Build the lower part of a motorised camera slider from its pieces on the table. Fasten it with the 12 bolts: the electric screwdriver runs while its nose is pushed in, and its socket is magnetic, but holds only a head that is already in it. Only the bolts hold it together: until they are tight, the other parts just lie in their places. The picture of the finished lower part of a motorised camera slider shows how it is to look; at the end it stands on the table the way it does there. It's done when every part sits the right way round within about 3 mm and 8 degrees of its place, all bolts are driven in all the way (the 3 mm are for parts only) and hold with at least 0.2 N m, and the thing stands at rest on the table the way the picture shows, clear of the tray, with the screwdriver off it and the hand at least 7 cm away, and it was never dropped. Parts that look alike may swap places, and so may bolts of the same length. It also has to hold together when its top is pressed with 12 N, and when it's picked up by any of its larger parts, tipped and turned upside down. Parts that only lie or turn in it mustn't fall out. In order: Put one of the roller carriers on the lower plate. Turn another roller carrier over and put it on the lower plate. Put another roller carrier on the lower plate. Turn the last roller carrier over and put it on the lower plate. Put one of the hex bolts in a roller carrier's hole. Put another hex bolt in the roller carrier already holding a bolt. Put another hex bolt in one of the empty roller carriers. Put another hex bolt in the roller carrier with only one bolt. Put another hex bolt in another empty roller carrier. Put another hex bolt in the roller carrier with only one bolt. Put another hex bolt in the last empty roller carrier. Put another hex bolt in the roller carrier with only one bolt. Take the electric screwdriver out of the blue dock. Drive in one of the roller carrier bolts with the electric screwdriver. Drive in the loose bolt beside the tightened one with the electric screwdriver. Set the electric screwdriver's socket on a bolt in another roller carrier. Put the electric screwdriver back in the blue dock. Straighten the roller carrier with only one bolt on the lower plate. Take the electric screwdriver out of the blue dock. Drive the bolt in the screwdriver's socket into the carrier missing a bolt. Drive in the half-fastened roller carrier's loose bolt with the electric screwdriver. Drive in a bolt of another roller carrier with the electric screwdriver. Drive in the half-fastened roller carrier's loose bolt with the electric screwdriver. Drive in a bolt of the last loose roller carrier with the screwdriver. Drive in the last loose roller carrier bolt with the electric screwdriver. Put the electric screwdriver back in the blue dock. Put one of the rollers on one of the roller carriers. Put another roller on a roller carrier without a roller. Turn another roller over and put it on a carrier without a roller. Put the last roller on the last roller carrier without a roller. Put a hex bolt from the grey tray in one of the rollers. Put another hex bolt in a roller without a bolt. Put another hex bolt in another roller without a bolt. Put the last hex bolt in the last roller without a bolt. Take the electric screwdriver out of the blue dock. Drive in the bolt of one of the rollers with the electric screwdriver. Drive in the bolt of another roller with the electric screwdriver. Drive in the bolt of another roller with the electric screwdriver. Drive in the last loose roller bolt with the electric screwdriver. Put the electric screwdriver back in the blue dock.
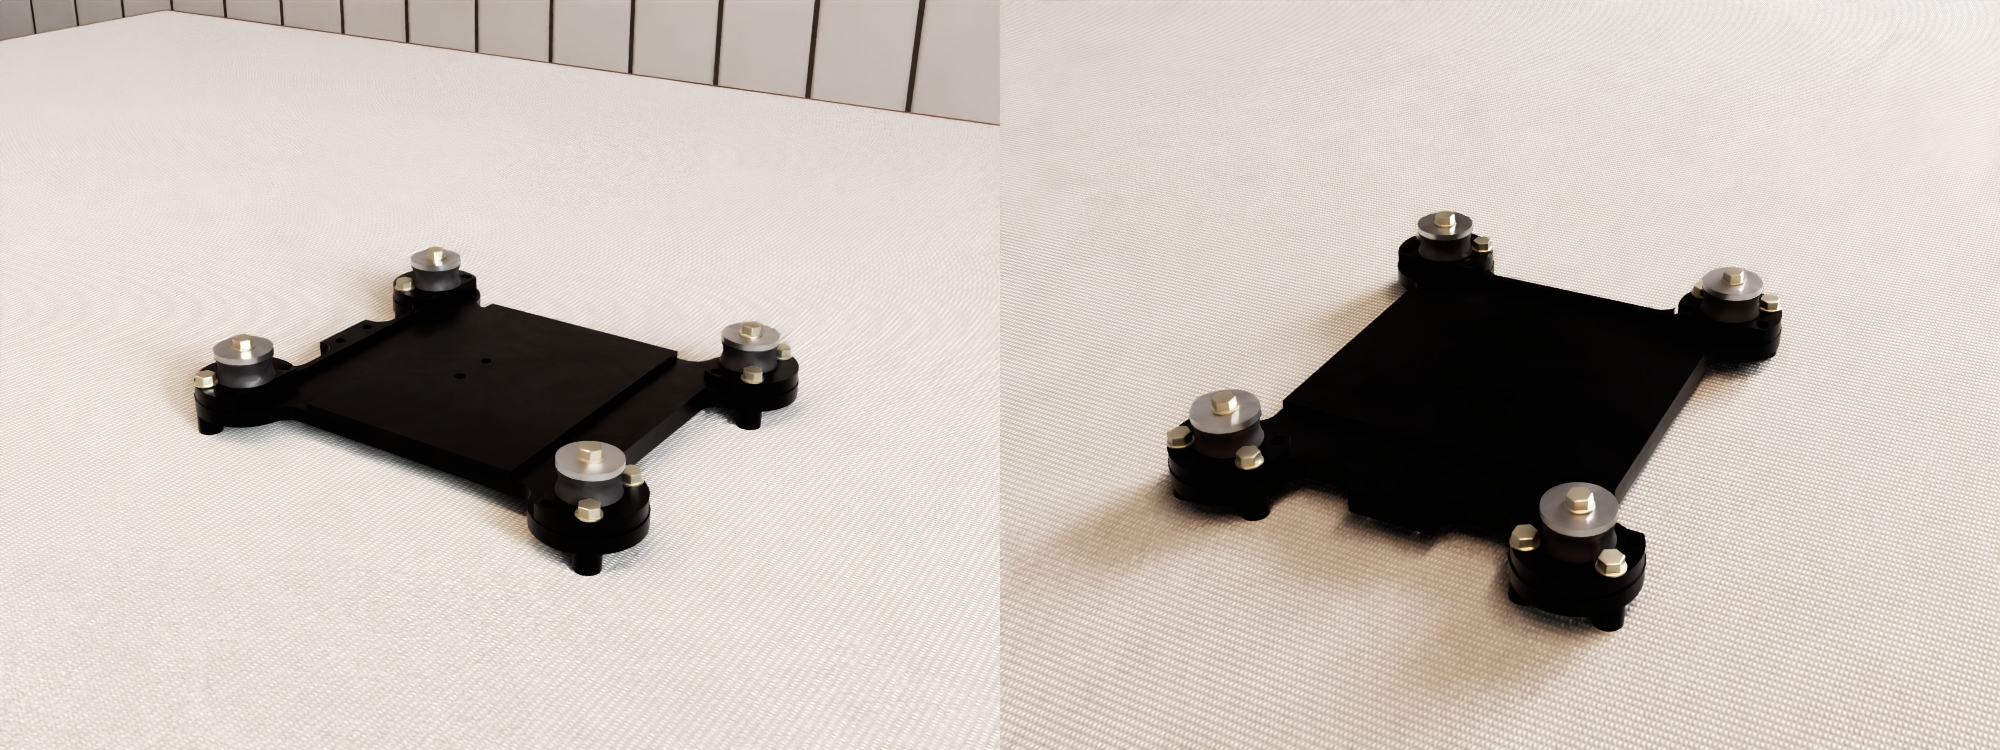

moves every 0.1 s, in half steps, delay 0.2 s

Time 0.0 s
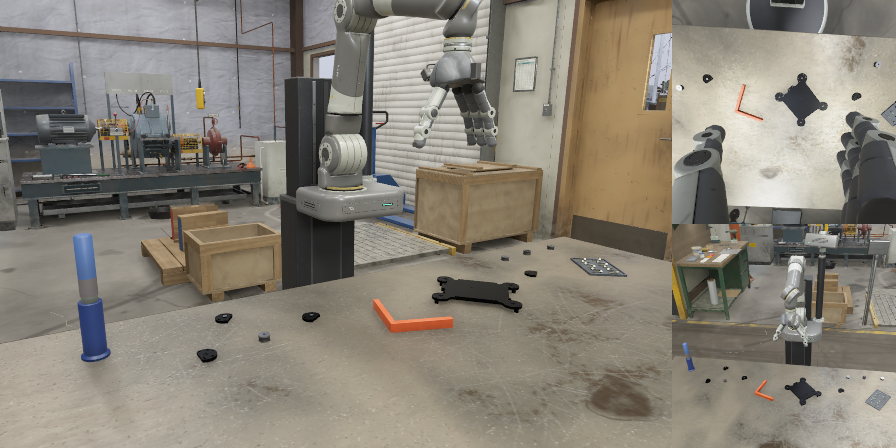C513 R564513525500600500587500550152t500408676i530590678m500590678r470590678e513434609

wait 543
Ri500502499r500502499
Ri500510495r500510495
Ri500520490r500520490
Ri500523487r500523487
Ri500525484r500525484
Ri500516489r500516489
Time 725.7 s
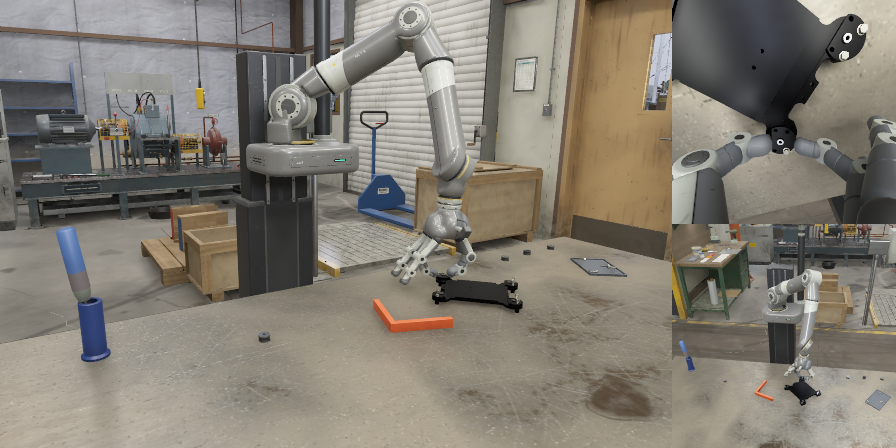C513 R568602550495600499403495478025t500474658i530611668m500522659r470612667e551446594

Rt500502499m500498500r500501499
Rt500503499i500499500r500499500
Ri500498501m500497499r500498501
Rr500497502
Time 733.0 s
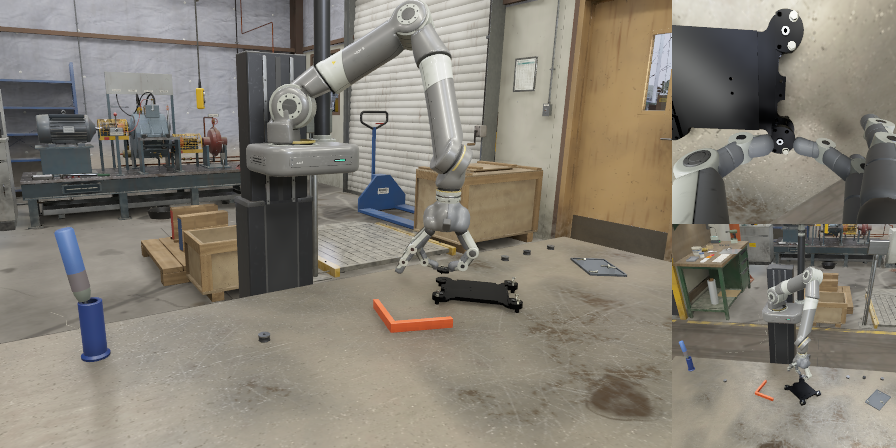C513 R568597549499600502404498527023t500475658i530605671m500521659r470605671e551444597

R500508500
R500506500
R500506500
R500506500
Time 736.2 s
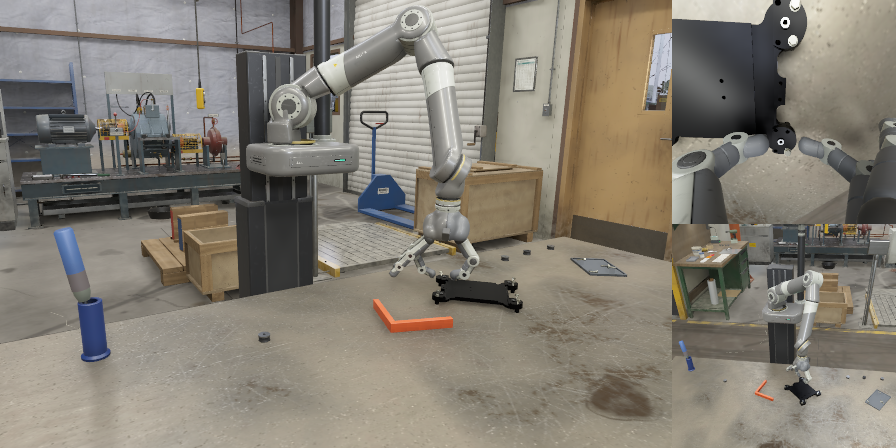C513 R568602549499600502404498528035t500470657i530622659m500528660r470622659e553448595

Rr500501499
hold
hold
hold
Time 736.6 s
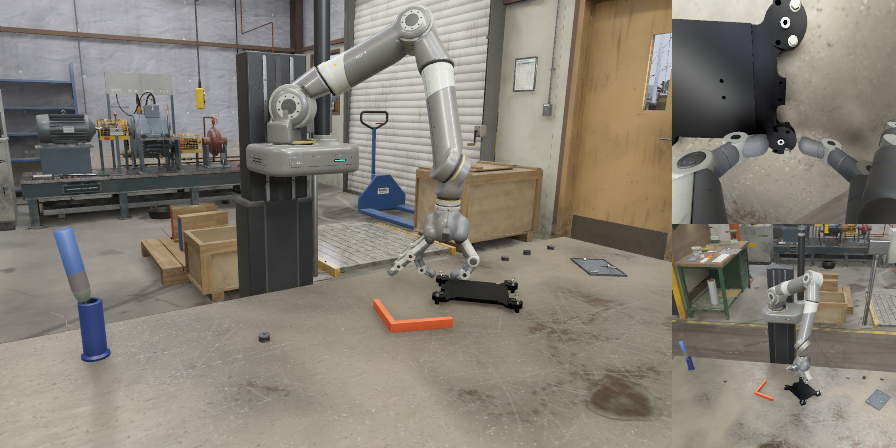C513 R568602549499600502404498528035t500469657i530625657m500528660r470624657e553448595

hold
hold
hold
hold
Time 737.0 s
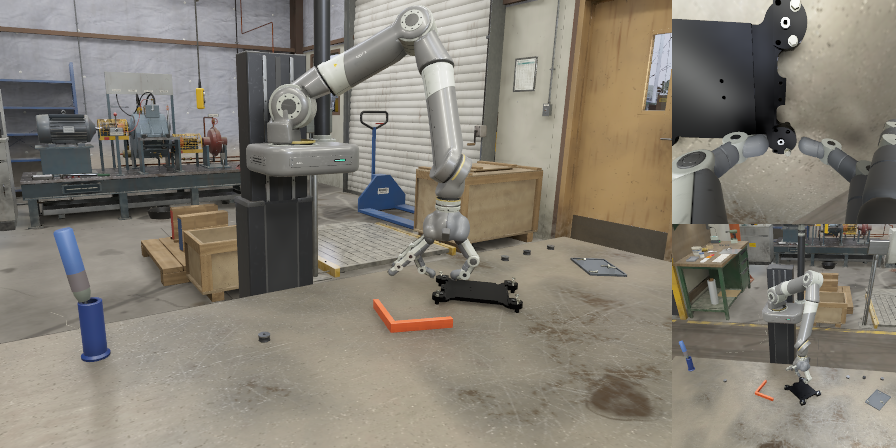C513 R568602549499600502404498528035t500469657i530625657m500528660r470624657e553448595

hold
hold
hold
hold
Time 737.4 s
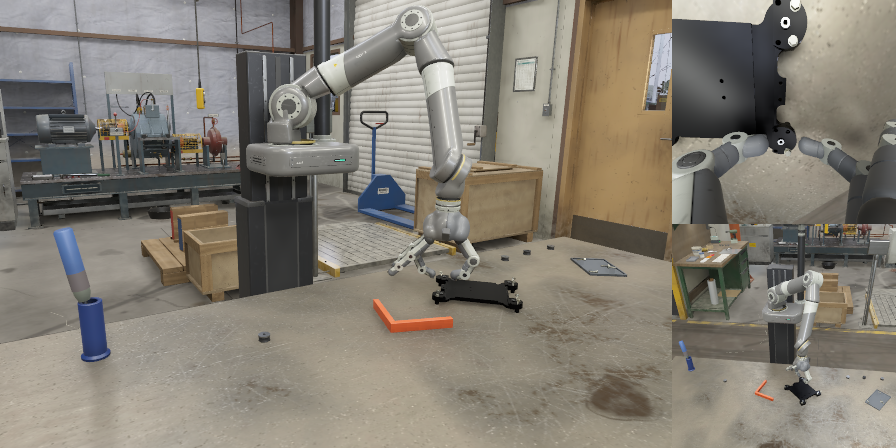C513 R568602549499600502404498528035t500469657i530625657m500528660r470624657e553448595

hold
hold
hold
hold
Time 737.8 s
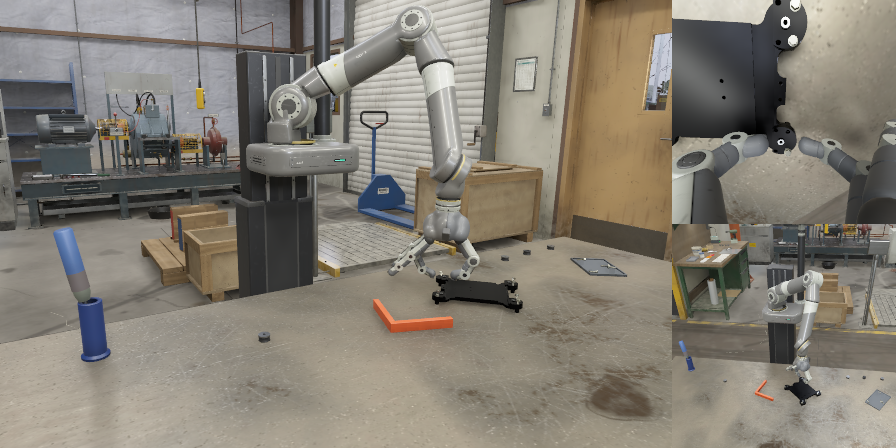C513 R568602549499600502404498528035t500469657i530625657m500528660r470624657e553448595

hold
hold
hold
hold
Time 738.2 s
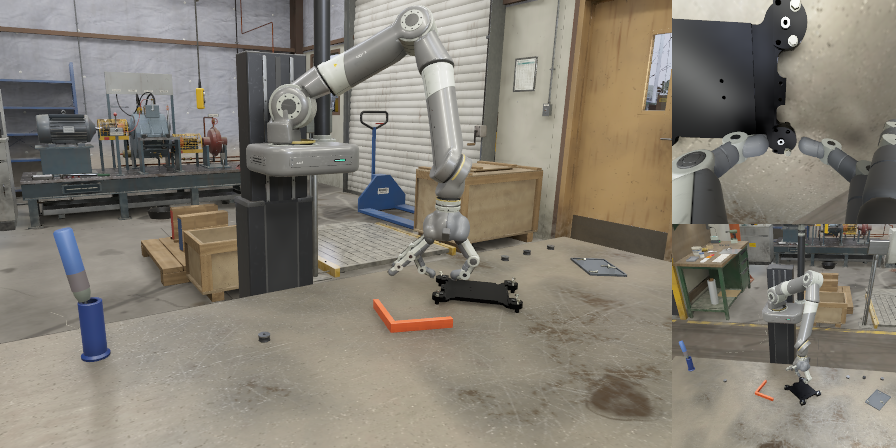C513 R568602549499600502404498528035t500469657i530625657m500528660r470624657e553448595

hold
hold
hold
hold
hold
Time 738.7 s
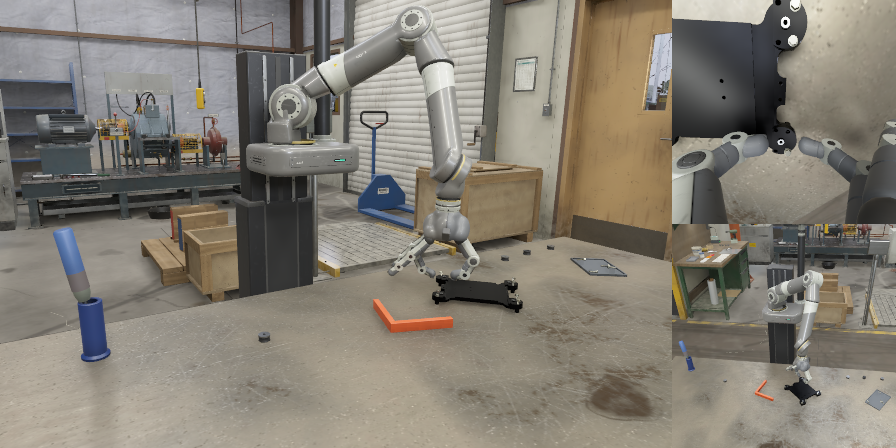C513 R568602549499600502404498528035t500469657i530625657m500528660r470624657e553448595

hold
hold
hold
hold
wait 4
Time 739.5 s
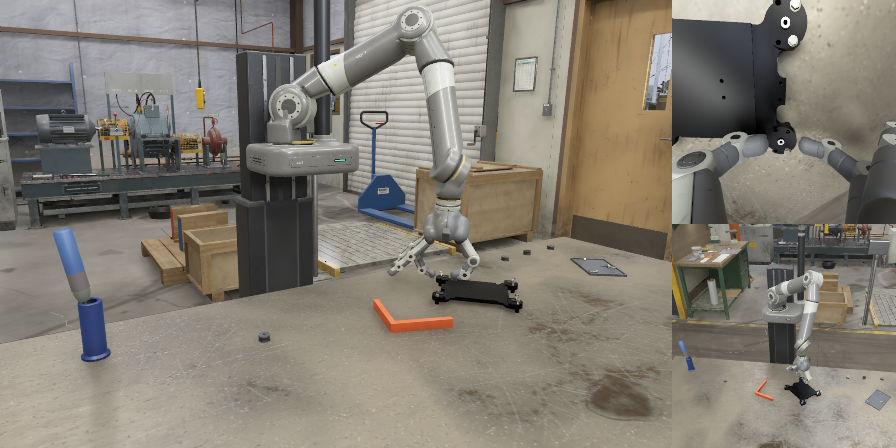C513 R568602549499600502404498528035t500469657i530625657m500528660r470624657e553448595

hold
hold
hold
hold
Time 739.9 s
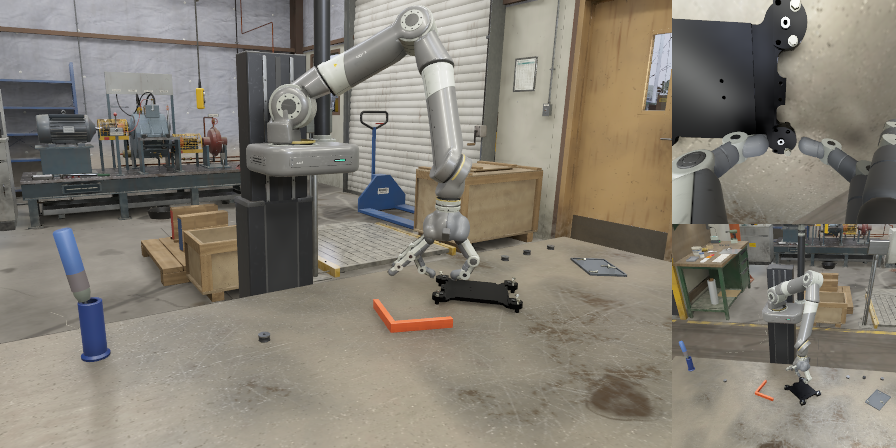C513 R568602549499600502404498528035t500469657i530625657m500528660r470624657e553448595

hold
hold
hold
hold
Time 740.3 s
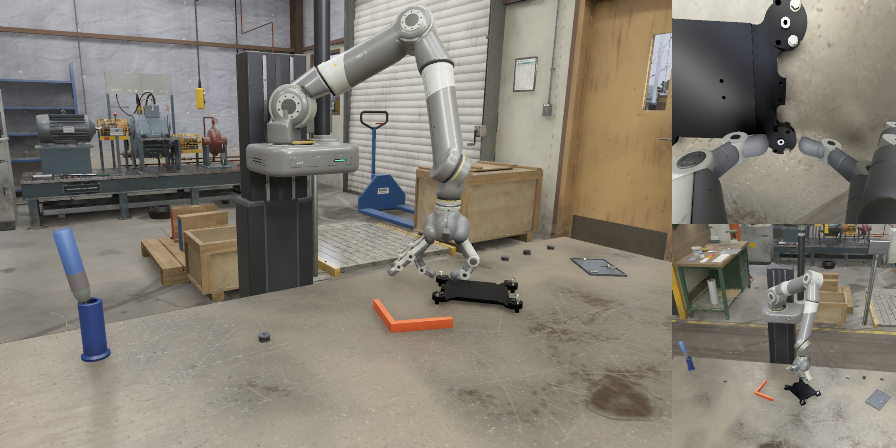C513 R568602549499600502404498528035t500469657i530625657m500528660r470624657e553448595

hold
hold
hold
hold
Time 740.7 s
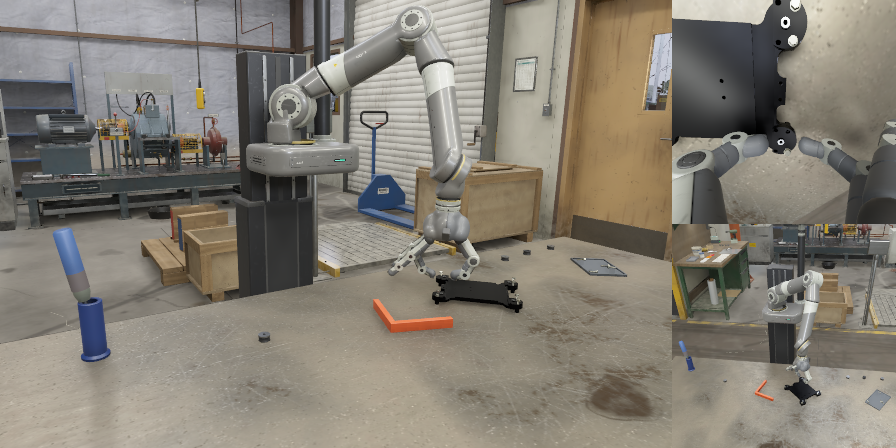C513 R568602549499600502404498528035t500469657i530625657m500528660r470624657e553448595

hold
hold
R498498501
R498486501
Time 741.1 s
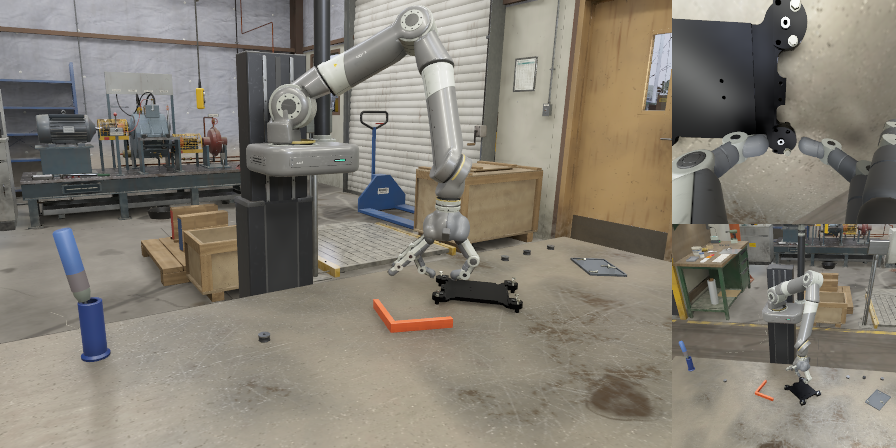C513 R568602549499600502404498528035t500469657i530625657m500528660r470624657e553448595

R497472497
R481462487500506500500
R459458477500512500500
R439462465500518500500
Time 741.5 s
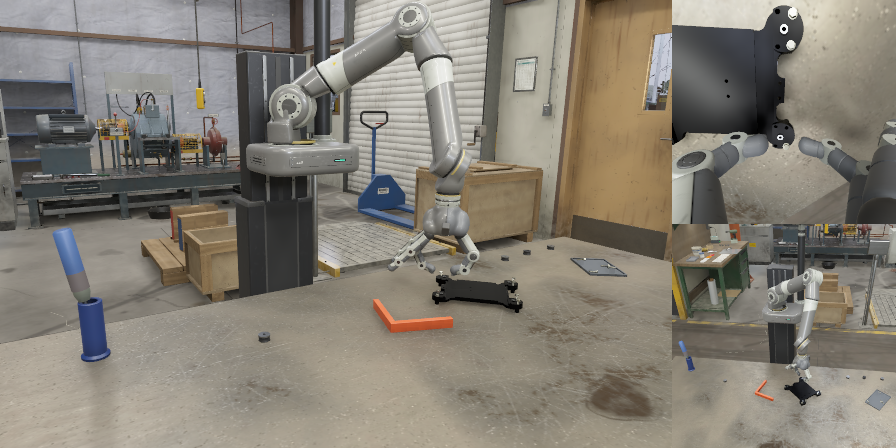C513 R566597548499600501404499530036t500469658i530625657m500528660r470624657e550444596

R424468457500522500500t500497500m500504500
R417472452500524500500t500496500m500505500
R416472450500526500500m500504500
R416472453501526502500
